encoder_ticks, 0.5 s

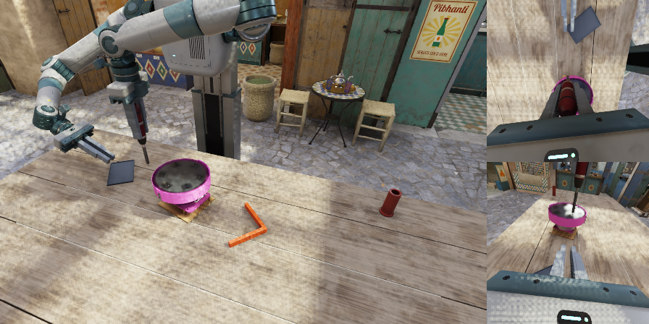R joints 43 52 -63 99 -58 48 -76, 541 -125 135, 0 89 -45, 100 0 -1, 12. L joints 108 21 -109 107 -78 73 -1, 547 48 280, -1 0 -100, -99 -14 1, 30. Torso joints 762. Base. Camera 1125 577 698, -76 -26 -59, -33 94 2
2534,2639,1326,3178,1388,2599,1182,12,3272,2291,802,3270,1166,2876,2041,30,762,0,0,2048

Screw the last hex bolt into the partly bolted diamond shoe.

2579,2659,1290,3199,1371,2598,1222,12,3291,2399,754,3240,1177,2879,2185,20,760,0,0,2048
